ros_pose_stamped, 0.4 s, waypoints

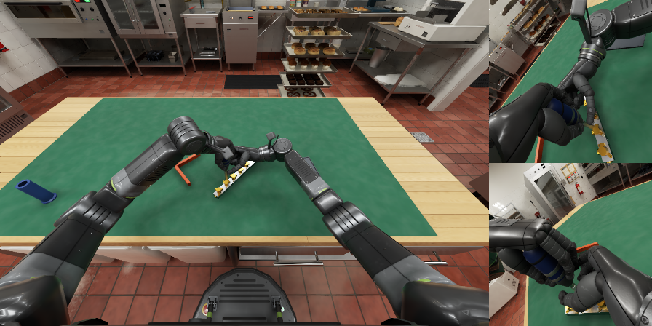R 492 71 111, -61 73 -31, 76 64 0, 24, tips 15 20 124, 15 73 126, 7 43 73, -10 41 64, -21 40 58. L 491 70 138, 0 -1 -100, -87 50 0, 23, tips 21 -26 124, 24 -64 125, 5 -64 125, -10 -43 56, -22 -42 50. Base. Head 0 46. Camera 107 0 588, 65 0 -76, 0 -100 0
right_pose: {position: {x: 0.4925, y: 0.0712, z: 0.1112}, orientation: {x: -0.342, y: -0.734, z: -0.246, w: 0.532}}
right_gripper: {position: 0.0236}
right_thumb: {thumb_x: 0.0152, thumb_y: 0.0197, thumb_z: 0.1239}
right_index: {index_x: 0.0147, index_y: 0.0733, index_z: 0.1256}
right_middle: {middle_x: 0.0066, middle_y: 0.0433, middle_z: 0.0731}
right_ring: {ring_x: -0.0104, ring_y: 0.0414, ring_z: 0.0637}
right_little: {little_x: -0.0214, little_y: 0.0395, little_z: 0.0579}
left_pose: {position: {x: 0.4908, y: 0.0703, z: 0.1383}, orientation: {x: 0.502, y: -0.865, z: 0.004, w: 0.005}}
left_gripper: {position: 0.0234}
left_thumb: {thumb_x: 0.0214, thumb_y: -0.0260, thumb_z: 0.1243}
left_index: {index_x: 0.0235, index_y: -0.0645, index_z: 0.1251}
left_middle: {middle_x: 0.0052, middle_y: -0.0645, middle_z: 0.1246}
left_ring: {ring_x: -0.0097, ring_y: -0.0432, ring_z: 0.0557}
left_little: {little_x: -0.0223, little_y: -0.0421, little_z: 0.0505}
base: {forward: 0.0000, left: 0.0000, turn_left: 0.000}
head: {pan: 0.000, tilt: 0.797}

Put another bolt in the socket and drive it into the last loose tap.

right_pose: {position: {x: 0.5017, y: 0.0672, z: 0.0957}, orientation: {x: -0.346, y: -0.771, z: -0.231, w: 0.483}}
right_gripper: {position: 0.0235}
right_thumb: {thumb_x: 0.0154, thumb_y: 0.0198, thumb_z: 0.1239}
right_index: {index_x: 0.0147, index_y: 0.0732, index_z: 0.1251}
right_ring: {ring_x: -0.0103, ring_y: 0.0413, ring_z: 0.0652}
right_little: {little_x: -0.0208, little_y: 0.0390, little_z: 0.0591}
left_pose: {position: {x: 0.4905, y: 0.0704, z: 0.1380}, orientation: {x: 0.502, y: -0.865, z: 0.003, w: 0.006}}
left_gripper: {position: 0.0081}
left_thumb: {thumb_x: 0.0203, thumb_y: -0.0591, thumb_z: 0.1113}
left_index: {index_x: 0.0212, index_y: -0.0485, index_z: 0.1192}
left_middle: {middle_x: 0.0054, middle_y: -0.0490, middle_z: 0.1178}
left_ring: {ring_x: -0.0098, ring_y: -0.0433, ring_z: 0.0556}
left_little: {little_x: -0.0221, little_y: -0.0421, little_z: 0.0504}
